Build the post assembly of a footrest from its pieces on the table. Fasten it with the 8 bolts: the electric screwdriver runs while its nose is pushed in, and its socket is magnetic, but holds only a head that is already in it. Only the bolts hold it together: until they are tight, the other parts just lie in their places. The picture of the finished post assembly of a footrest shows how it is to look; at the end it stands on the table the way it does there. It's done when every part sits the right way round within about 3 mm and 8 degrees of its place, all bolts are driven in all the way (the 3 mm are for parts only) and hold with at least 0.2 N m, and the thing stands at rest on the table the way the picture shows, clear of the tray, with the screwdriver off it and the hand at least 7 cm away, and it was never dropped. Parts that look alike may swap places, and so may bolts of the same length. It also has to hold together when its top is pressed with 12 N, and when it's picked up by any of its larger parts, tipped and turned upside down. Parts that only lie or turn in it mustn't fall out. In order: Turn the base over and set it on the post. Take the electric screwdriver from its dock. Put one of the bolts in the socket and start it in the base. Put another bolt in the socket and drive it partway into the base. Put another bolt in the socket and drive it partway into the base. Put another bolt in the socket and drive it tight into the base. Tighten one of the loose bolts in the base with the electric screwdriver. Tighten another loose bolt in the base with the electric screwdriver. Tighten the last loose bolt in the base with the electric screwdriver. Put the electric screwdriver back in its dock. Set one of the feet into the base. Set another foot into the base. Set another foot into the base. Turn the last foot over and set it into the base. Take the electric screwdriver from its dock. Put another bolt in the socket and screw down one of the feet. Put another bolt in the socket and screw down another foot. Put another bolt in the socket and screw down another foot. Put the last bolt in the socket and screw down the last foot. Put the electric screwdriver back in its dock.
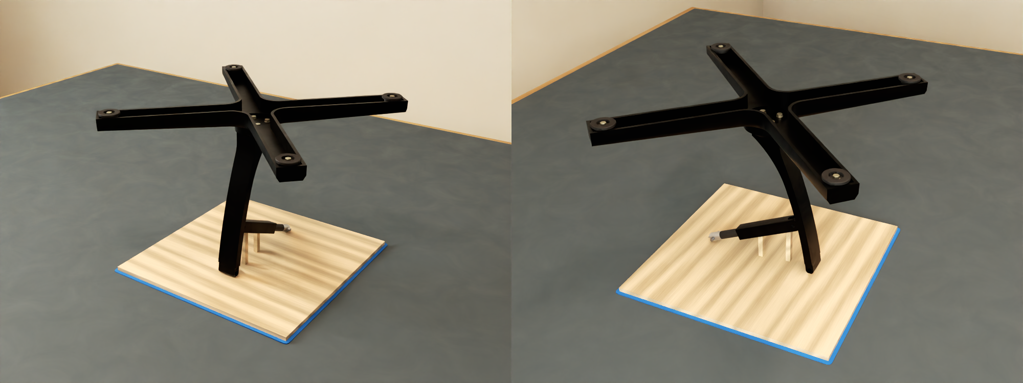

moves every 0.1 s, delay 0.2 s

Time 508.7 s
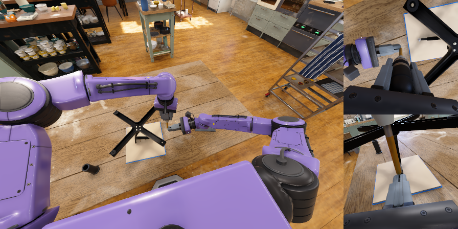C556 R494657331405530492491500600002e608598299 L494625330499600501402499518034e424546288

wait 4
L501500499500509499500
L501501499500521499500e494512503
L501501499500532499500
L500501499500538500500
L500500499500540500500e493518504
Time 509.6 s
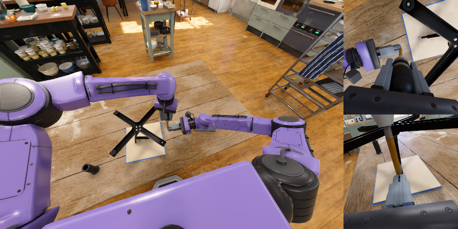C556 R494656331405530492491500600001e608598299 L494625330500600501406499534034e423548289

L500500499500541500500
L500500499499541500500
L500500500499541499500
L500501500499541499500e495518503
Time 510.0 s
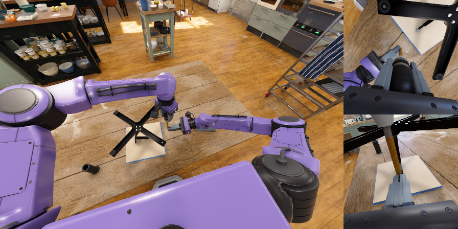C556 R494656331405529492491500600002e608598299 L494624329499600501430499572034e421553290

L500500500499540500500
L500500499500540500500e495519503
L500500499500540500500
L500500499500532499500
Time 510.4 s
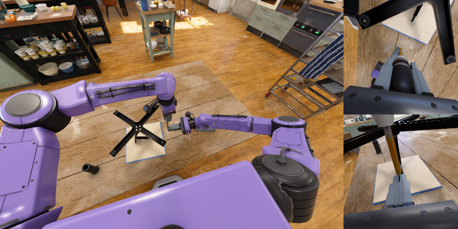C556 R494656331405529492491500600001e608598299 L494625329500600501469499595034e420558290

R500499499
hold
hold
L500499500500501500500
